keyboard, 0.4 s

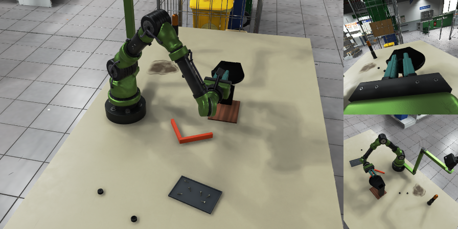R 185 680 1127, 34 0 94, 94 0 -34, 18. Camera 898, 0 61 79, 100 1 0

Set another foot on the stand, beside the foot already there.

> f2 z15
